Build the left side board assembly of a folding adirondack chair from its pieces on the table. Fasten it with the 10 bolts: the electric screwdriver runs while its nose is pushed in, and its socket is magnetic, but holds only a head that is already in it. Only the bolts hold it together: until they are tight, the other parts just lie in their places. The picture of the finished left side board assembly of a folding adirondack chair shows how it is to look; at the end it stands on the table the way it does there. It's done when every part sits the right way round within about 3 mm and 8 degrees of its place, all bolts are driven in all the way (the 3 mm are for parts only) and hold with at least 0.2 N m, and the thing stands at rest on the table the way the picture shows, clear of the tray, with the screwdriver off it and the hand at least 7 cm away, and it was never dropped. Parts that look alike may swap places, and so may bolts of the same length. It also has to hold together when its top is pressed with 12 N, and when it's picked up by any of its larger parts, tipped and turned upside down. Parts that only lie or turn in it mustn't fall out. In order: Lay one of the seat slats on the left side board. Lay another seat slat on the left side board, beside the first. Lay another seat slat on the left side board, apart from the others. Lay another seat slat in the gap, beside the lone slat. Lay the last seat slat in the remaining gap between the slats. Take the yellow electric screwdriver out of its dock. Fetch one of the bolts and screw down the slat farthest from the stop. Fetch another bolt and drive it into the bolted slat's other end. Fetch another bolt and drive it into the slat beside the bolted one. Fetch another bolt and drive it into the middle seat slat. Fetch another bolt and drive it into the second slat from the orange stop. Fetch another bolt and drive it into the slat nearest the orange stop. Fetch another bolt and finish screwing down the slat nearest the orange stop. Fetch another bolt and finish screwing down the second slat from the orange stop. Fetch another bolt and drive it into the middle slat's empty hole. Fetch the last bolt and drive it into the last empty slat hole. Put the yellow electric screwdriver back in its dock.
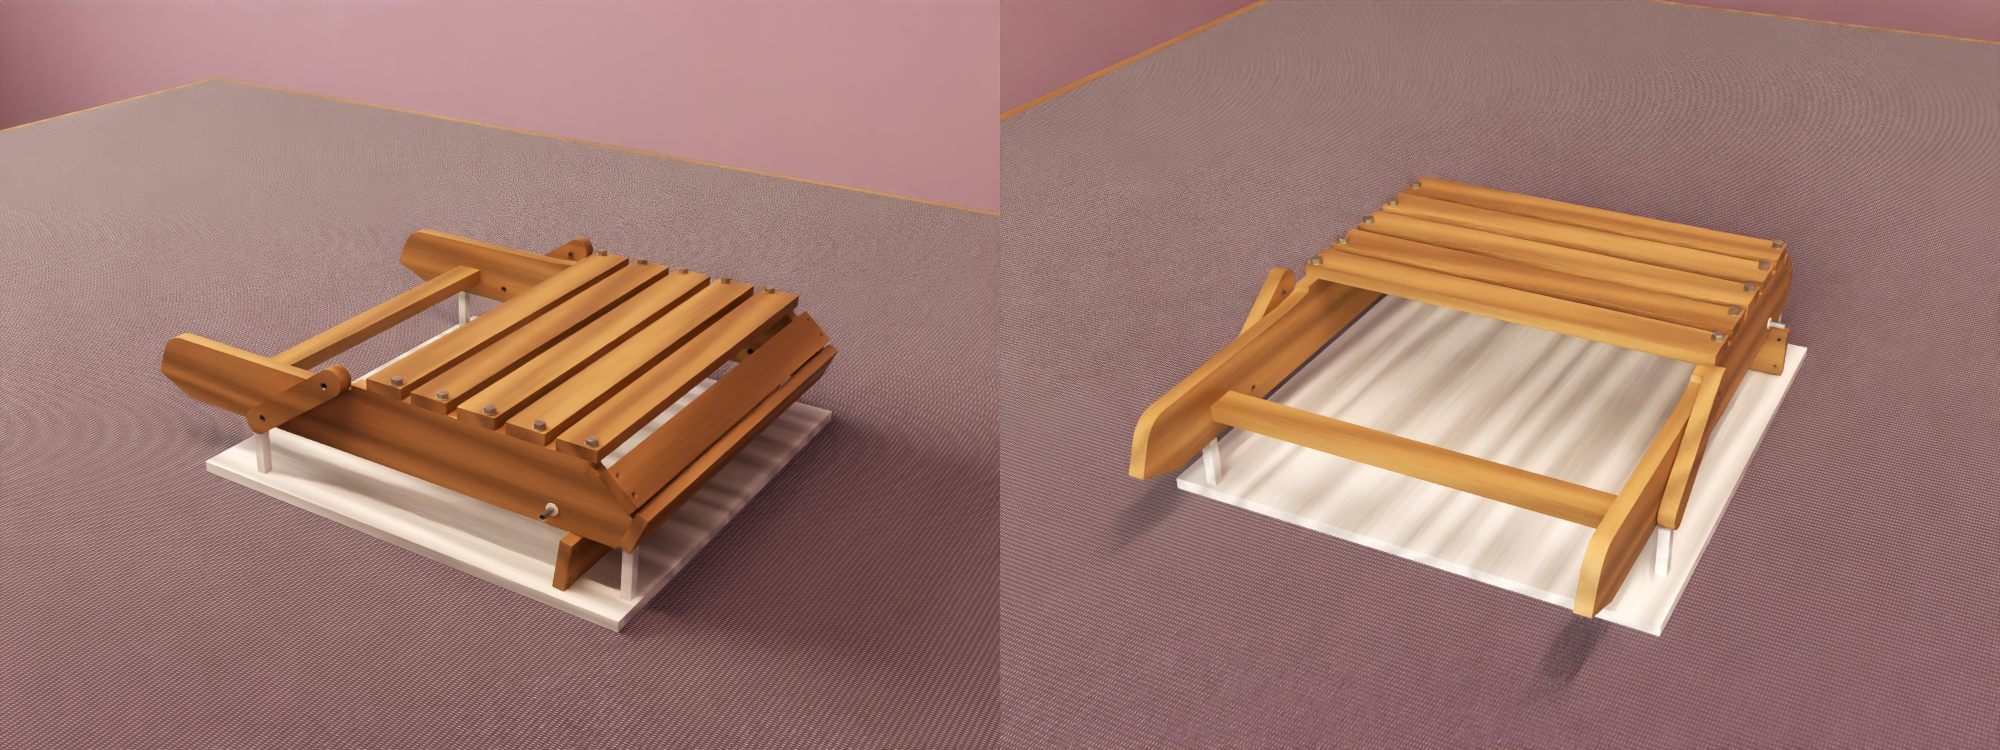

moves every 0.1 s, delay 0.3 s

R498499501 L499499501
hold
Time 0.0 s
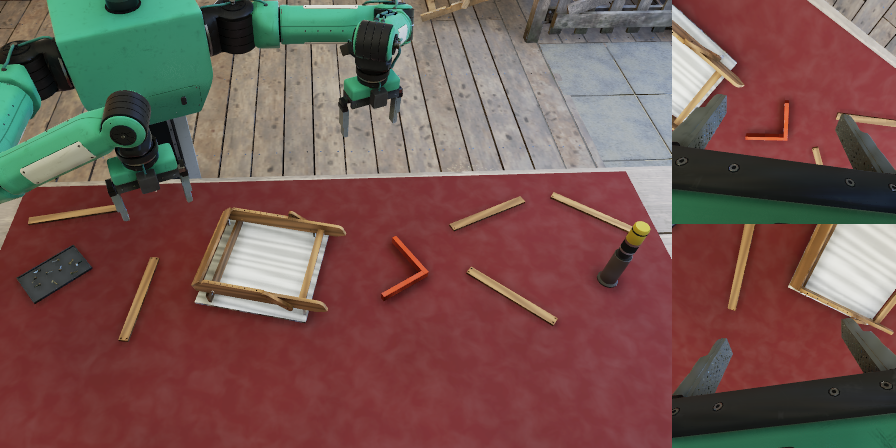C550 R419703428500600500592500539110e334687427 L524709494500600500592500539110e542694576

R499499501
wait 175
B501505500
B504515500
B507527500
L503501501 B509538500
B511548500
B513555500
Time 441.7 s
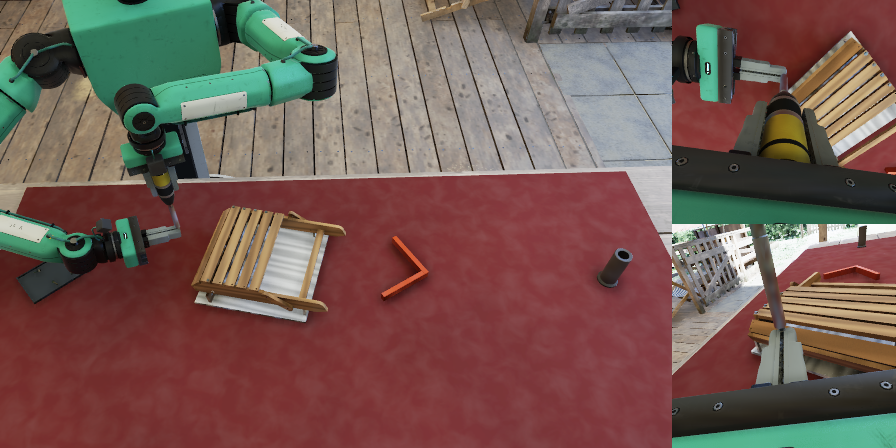C550 R414754456592511537537501407002e276733464 L414720456500600500593500537034e493678502

L500504502
hold
R501496502
hold
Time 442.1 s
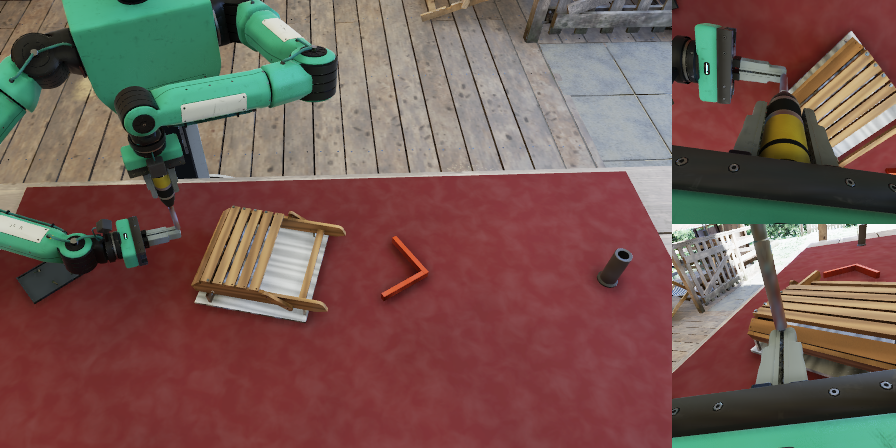C550 R414755456592511537537501407002e276733464 L414721456500600501593499537034e493678502

hold
L500502501
hold
L500503502
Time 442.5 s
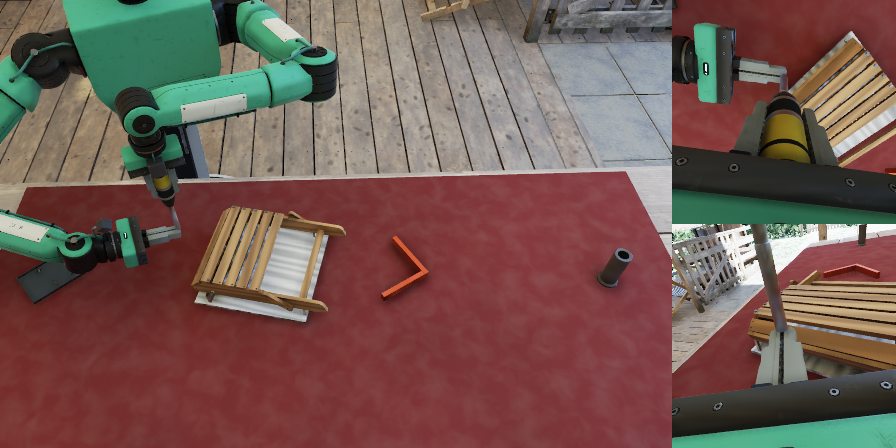C550 R414754456592512537537501407002e276733464 L414721456501600500593499537034e493678502

L499503502
hold
L500501501
L500498501
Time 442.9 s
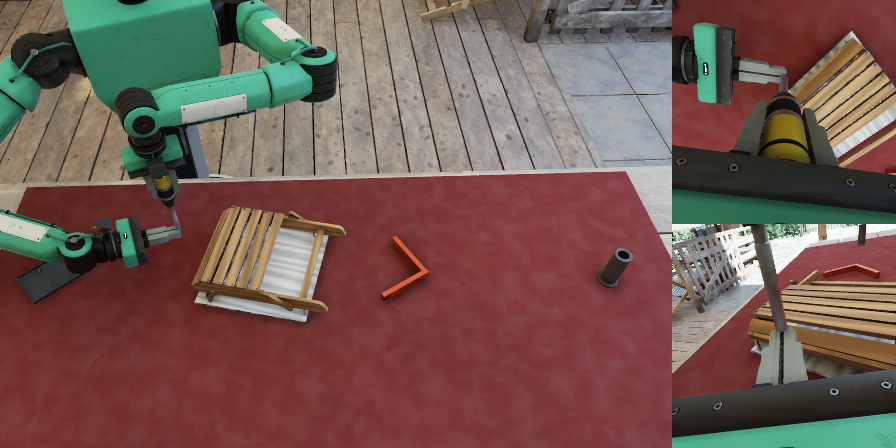C550 R414754456592512537537501407002e276733464 L413722456501600500593499538034e493679502

L500496502
hold
hold
R501499501
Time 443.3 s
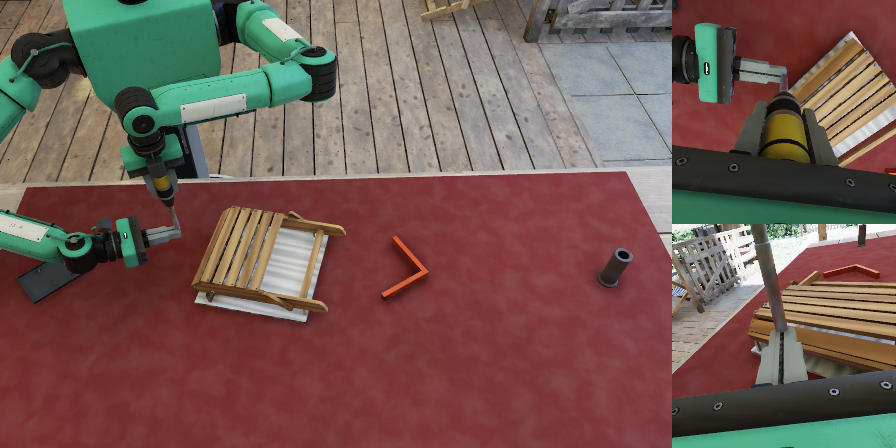C550 R414754456592511537537501407001e276733464 L413721456501600501593499538034e493678502

hold
hold
R501499501500500500515
hold
hold
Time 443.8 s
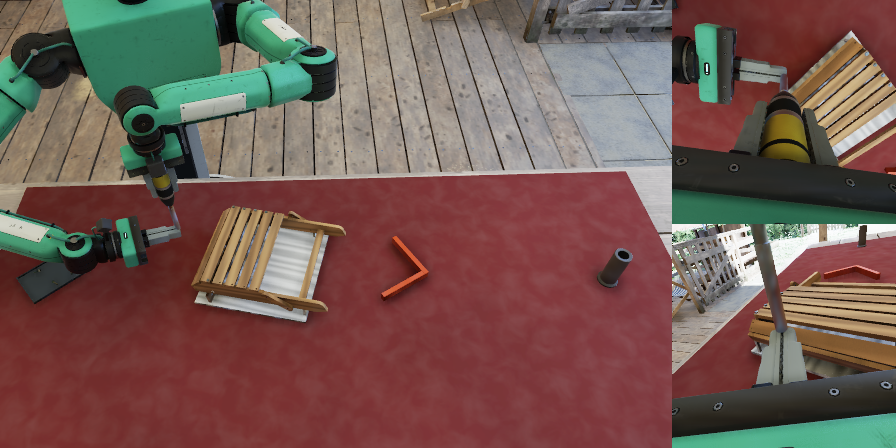C550 R414754456592511537537501407001e276733464 L413721456501600500593499537034e493678502

hold
L501496501
L501492501
L500489501
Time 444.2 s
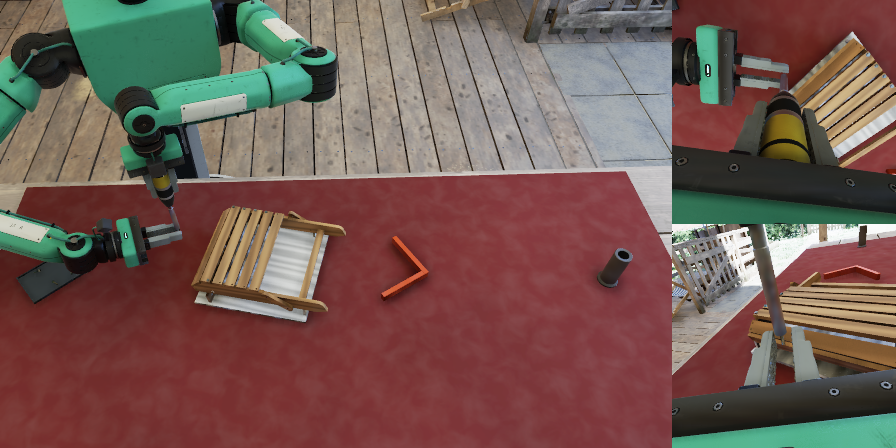C550 R414754456592511537537501407016e277733464 L413721456500600500593500537034e493678502

L500488501
L500489502
hold
hold
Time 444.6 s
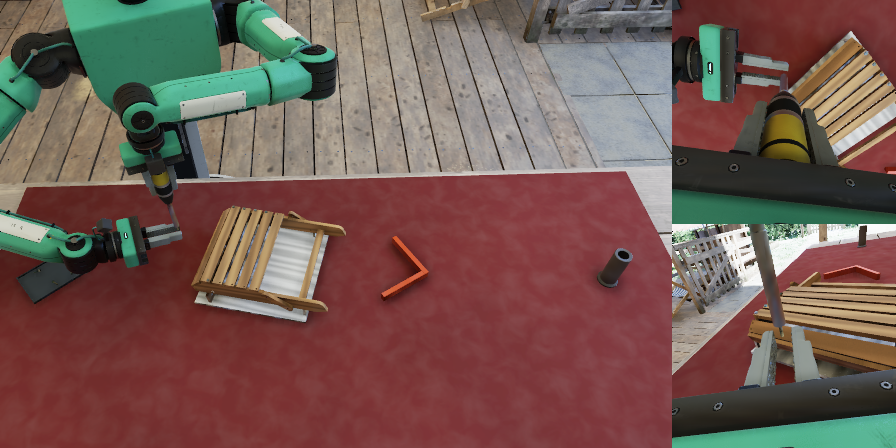C550 R414754456592511537537501407016e276733464 L413718455500600500593500537034e492677502

L501498501
hold
hold
hold
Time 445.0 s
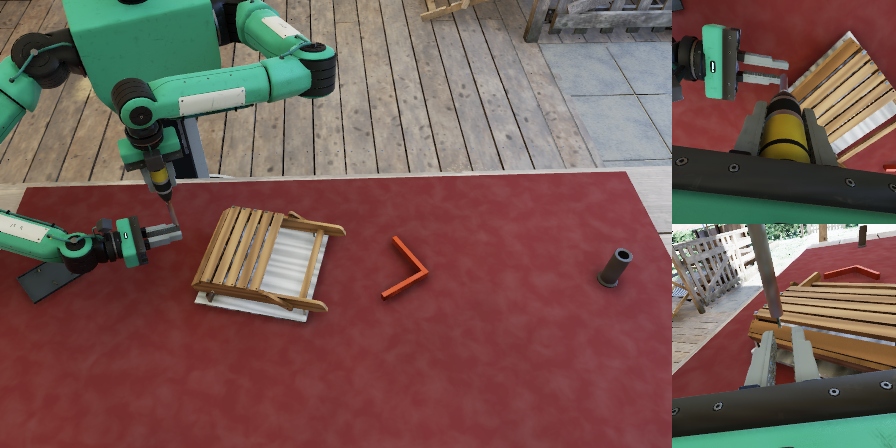C550 R414754456592511537537501407016e276733464 L413716456500600500593500537034e492676502

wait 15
L504498503
L509498505
R503498501 L518498507
R508497500499499502493 L528498510
R517496498497498504500 L537498514
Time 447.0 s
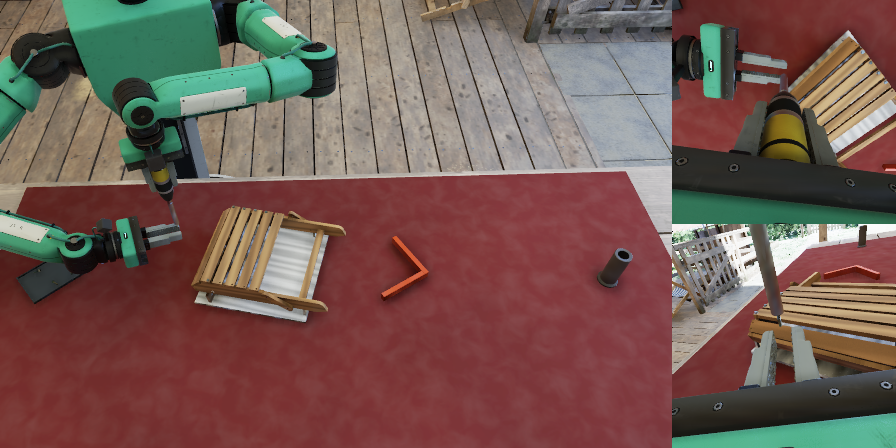C550 R414754456592511537537501407016e276733464 L414716456500600500593500537034e493676503

R526495496496497507500e526486477 L544498517
R535494495495496509500 L547499519
R541495493493495510500 L547500520
R544496493493494511500 L547502519e534505532
